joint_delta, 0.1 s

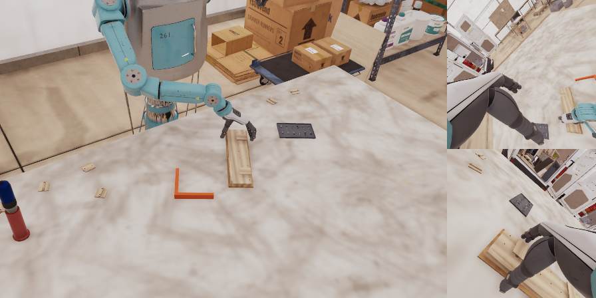R joints 61 10 -72 70 53 -50 -1, 535 46 26, 0 0 -100, 56 83 0, 96, tips 15 -11 124, 21 104 125, 4 104 125. L joints 124 13 -59 77 72 -115 58, 500 67 562, 0 0 -100, -100 0 0, 96, tips 15 12 123, 21 -106 124, 4 -106 125. Torso joints 292. Base. Camera 1546 -823 1060, -60 48 -64, 58 81 6

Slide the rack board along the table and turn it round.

R499498500493501504496500t500500500i500500500m500500500
